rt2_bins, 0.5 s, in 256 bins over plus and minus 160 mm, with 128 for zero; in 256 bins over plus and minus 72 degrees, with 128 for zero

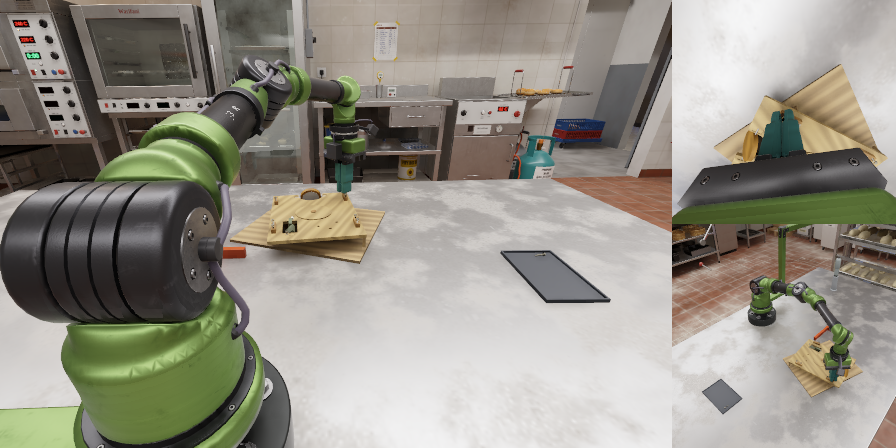R 579 -164 63, 0 0 -100, -71 -71 0, 5. Camera -174 -122 314, 90 -2 -43, -3 -100 -1

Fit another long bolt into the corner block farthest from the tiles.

0 128 128 128 128 128 128 231
